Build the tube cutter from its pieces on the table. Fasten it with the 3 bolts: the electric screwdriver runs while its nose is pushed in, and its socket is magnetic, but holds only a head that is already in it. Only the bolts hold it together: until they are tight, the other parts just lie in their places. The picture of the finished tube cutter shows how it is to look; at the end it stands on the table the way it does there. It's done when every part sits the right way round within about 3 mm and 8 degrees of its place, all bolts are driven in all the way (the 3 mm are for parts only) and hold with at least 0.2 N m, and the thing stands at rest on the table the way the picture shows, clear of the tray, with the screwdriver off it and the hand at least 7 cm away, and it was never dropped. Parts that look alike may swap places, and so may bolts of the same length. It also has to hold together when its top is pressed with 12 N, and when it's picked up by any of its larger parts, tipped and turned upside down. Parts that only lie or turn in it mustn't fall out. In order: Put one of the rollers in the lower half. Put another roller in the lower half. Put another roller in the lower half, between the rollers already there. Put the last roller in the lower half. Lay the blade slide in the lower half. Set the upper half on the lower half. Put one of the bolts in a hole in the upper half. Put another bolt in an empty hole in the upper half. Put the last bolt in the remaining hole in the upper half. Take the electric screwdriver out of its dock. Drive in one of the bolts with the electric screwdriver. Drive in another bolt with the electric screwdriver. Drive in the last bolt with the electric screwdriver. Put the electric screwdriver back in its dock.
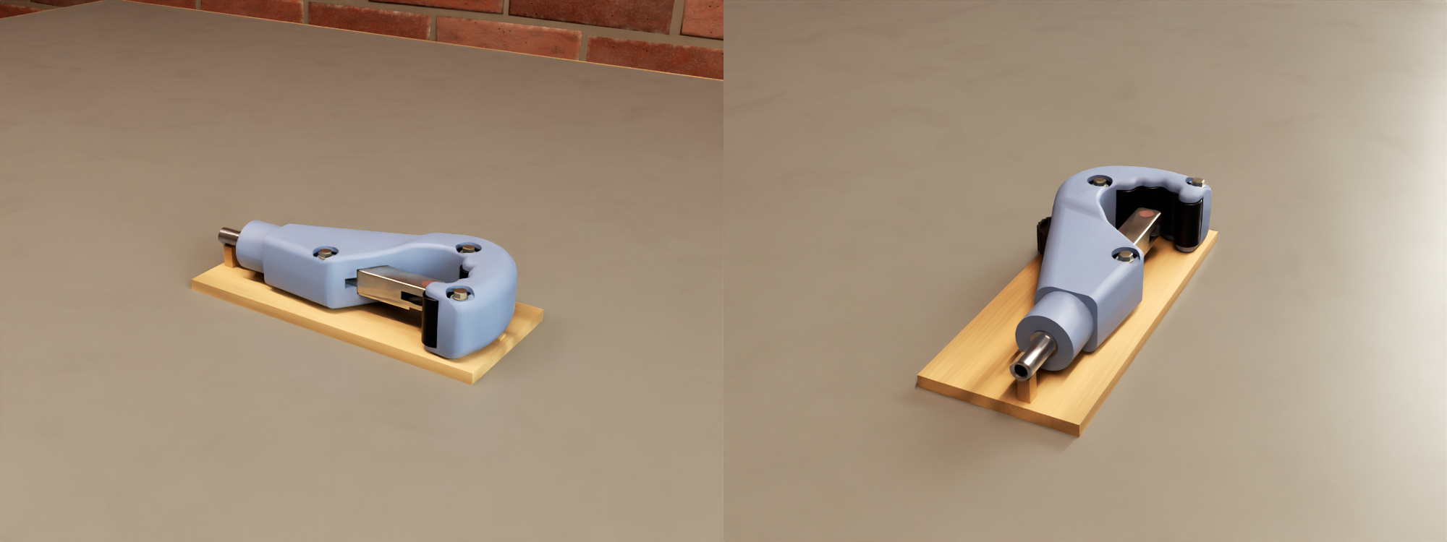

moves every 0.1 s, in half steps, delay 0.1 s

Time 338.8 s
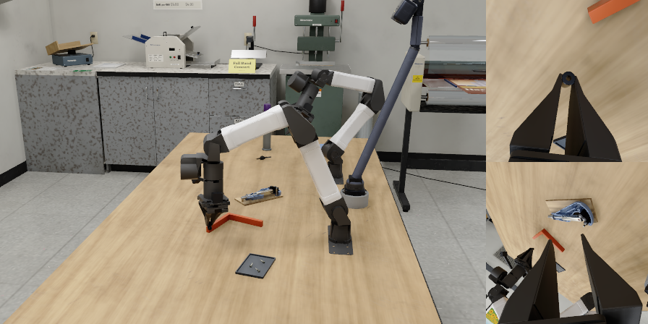C516 R538611746456579458576558530029 L472648615491599494595510529011

L519484639530528508500
L527484637530528508500
L534484636530528506500
L542480634529528504500
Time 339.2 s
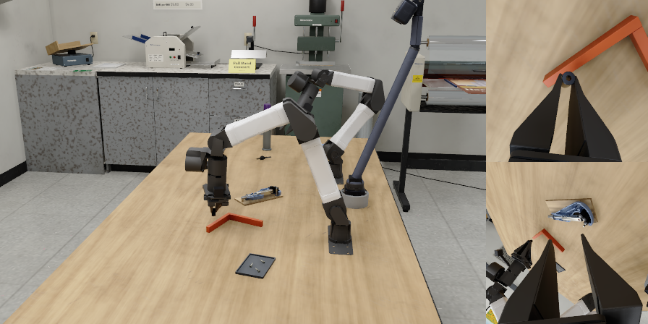C516 R538611746456579458576558530029 L476646639488598513598510515011

L552476630531530502500
L561474626531530502500
L568480621533530499500
L576486619532530497500
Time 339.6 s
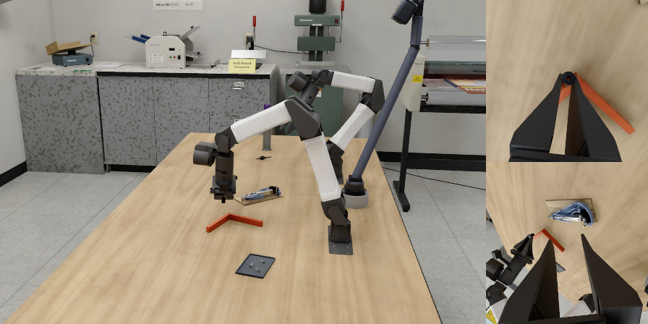C516 R538611746456579458576558530029 L484643661491594532600509499011

L581492616532530495500
L589494612532532495500
L598494606531532493500
L605492601531534493500
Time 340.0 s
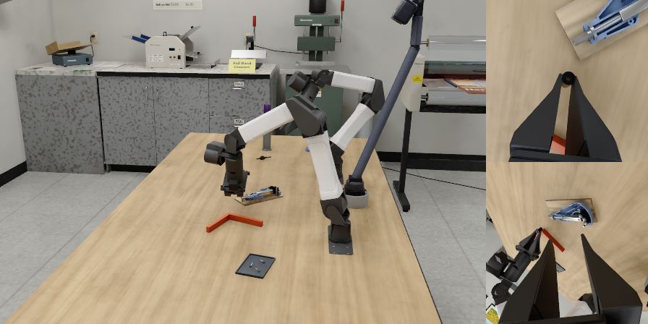C516 R538611746456579458576558530029 L498643680502587549598508482011

L609490592531534492500
L611488581531532490500
L608488565526530488500
L603488552524528489500
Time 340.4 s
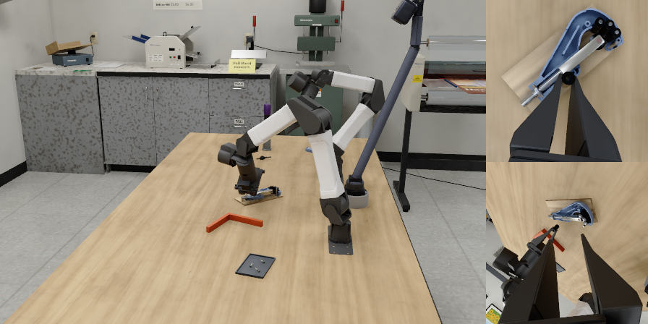C516 R538611746456579458576558530029 L515642696517577561593507465011

L590488538520524490500
L576490531518520490500
L557500521512516491500
L540508514507512492500
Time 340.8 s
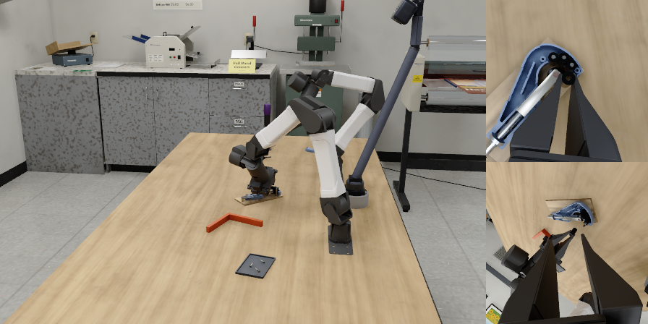C516 R538611746456579458576558530029 L529642702530569566588506454011

L524514507
L515518503
L510520500501502496500
L510516500
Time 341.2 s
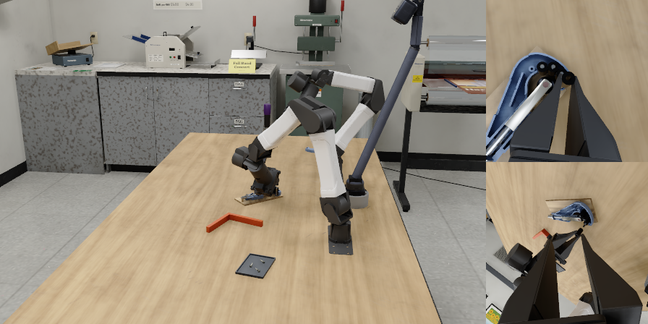C516 R538611746456579458576558530029 L532643703532568566587506451011

hold
hold
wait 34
L500508500
L495510497501500496500
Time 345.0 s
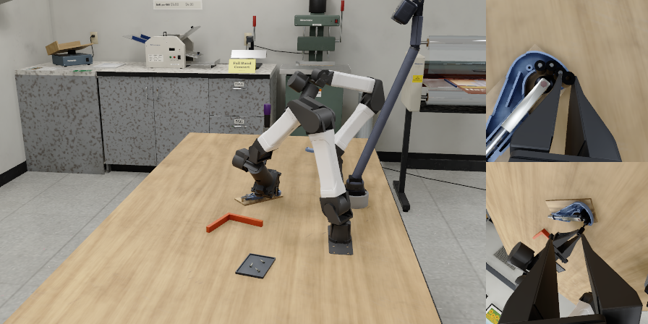C516 R538611746456579458576558530029 L533645703533568566587506451011

L495512497
L495510497504500497500
L496508499
L498508498
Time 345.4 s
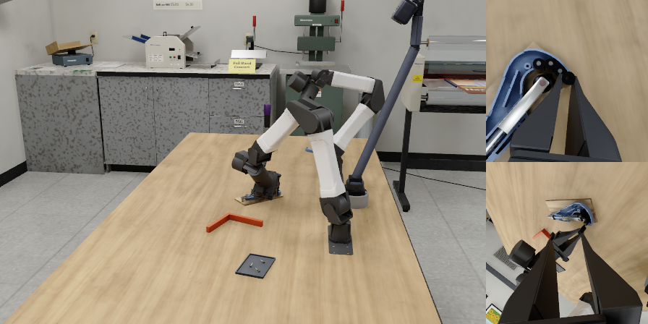C516 R538611746456579458576558530029 L532646703533567566587505451011

L501510496
L503514493500498498500
L502516491497498496500
L502516489495498497500
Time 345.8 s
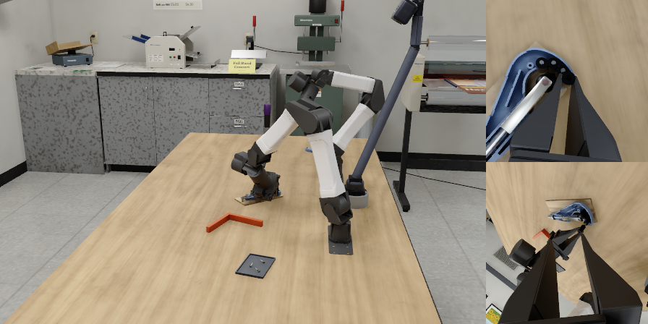C516 R538611746456579458576558530029 L532647703533567567587506451011

L502518489493498497500
L502520489491498498500
L501520487
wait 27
L504518491493498497500
L507516496496502499500
L510516500498502498500
L508520500
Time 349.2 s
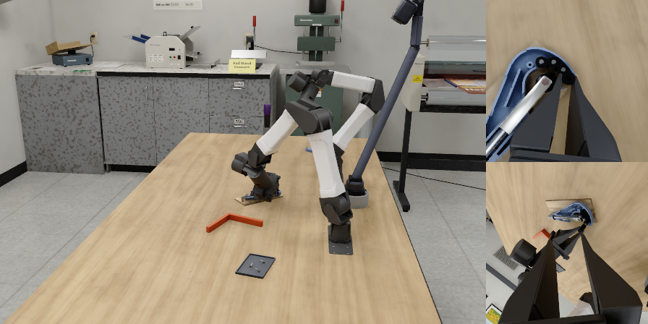C516 R538611746456579458576558530029 L532648703533567567587506451011

L508522498498502500504
hold
L506514499498502498515
L508512498498502498505
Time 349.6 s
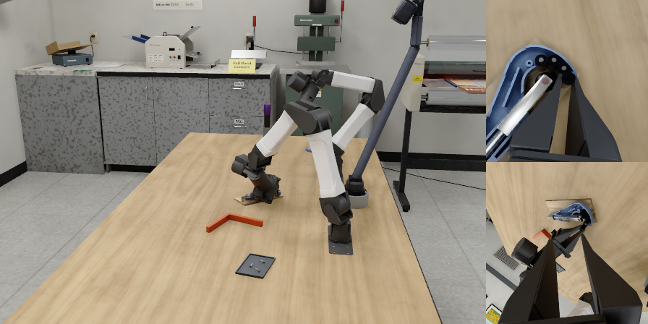C516 R538611746456579458576558530029 L532649703533567567587507451023

hold
L506510499
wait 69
R493498506500504500500 L502500498500500500500
R481500516499514496500 L494484501502500502500
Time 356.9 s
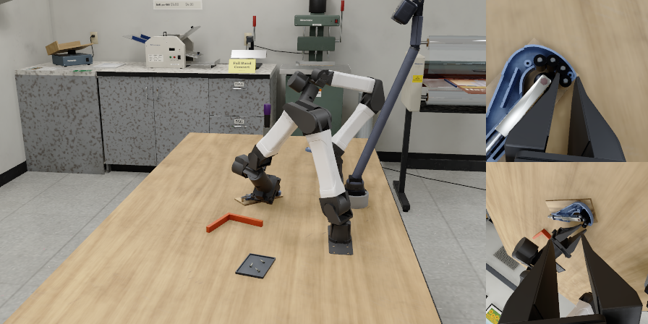C516 R538611746456579458576558530029 L533650703533567566587506451016

R466502532500528488500 L490466502503500505500
R449504551498546480500 L490452500504502507500
R441510570497560474500 L489444498505504513500
R440520584495568468500 L491450496506508519500
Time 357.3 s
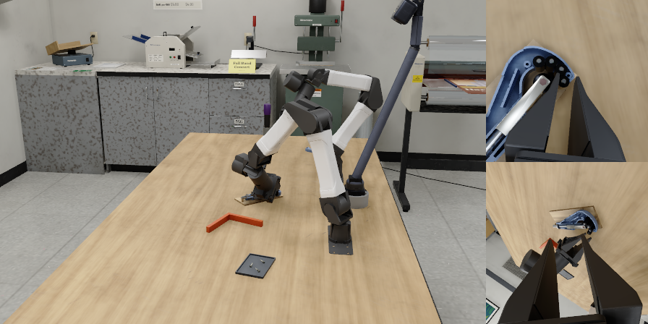C516 R534612750456582463583553519029 L532647703533567566587506451016

R442530594493572467500 L494460493507512523500
R447532601493574467500 L500470490508516529500
R453536606493576469497 L505474487509522535500
R459542609493576469507 L507474484513528542500
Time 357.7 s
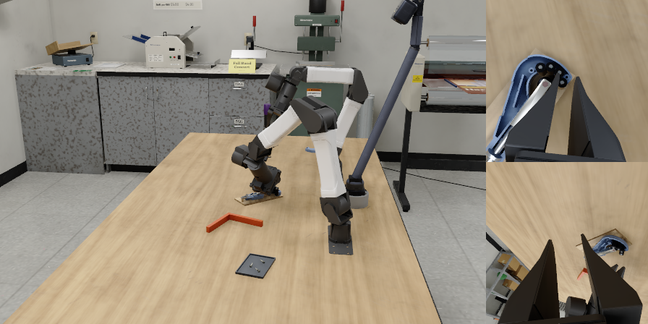C516 R524617765461589477592536481029 L532641702531568566582516445016

R468548613493578469496 L510474480512534549500
R475556616493578469500 L513476473513540554500
R483560616493576469500 L512476469513546561506
R491564614494574471500 L513476467513550565500
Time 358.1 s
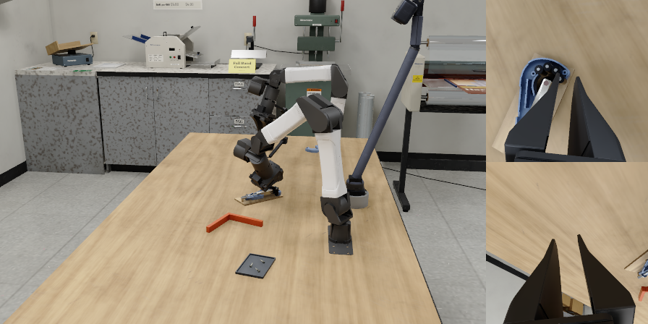C516 R518625783470595489579518441022 L535638698525571566563539433016

R500564608494570473500 L509476463512552567500
R506562599495566477500 L506478460512552567500
R508558588497558478500 L502478461510552565500
R510554576498550482500 L500480461510552565500
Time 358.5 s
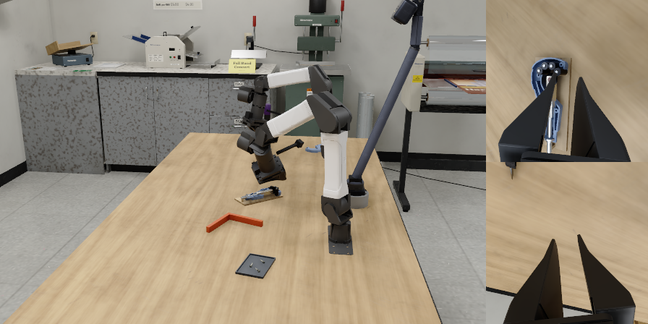C516 R517635801482598495550505414022 L537635692518575564523560424022

R510548565499544484500 L498482460508552566500
R512544559497540486500 L493482457506554566500
R511540555498536488500 L493484455503554565503
R515538550498532488500 L491484455501554563500
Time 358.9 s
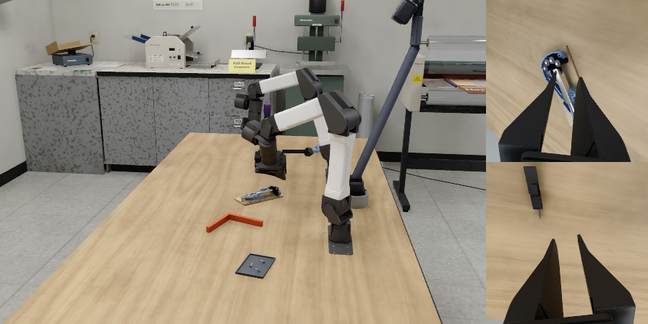C516 R519643812491600497525500403022 L537632685509577564475564427022

R513534542500526490500 L487482456499554564500
R511526532500520492500 L484480454497554564500
R507518523501514494500 L482478455495556562500
R503510516 L480474455495556562500
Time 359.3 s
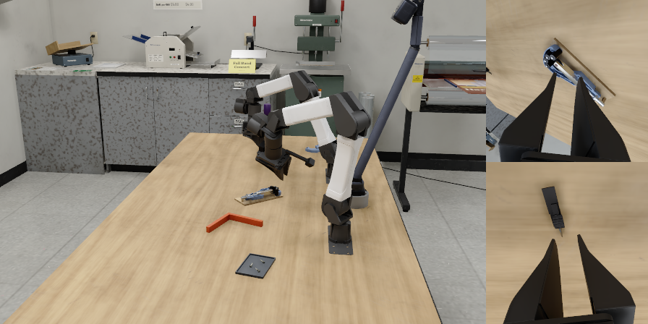C516 R521649818496600497510497401022 L535630677501579562433546442022

L479472457493556563500
L477466460493556563500
L475464460491556563504
L476462462488556562500
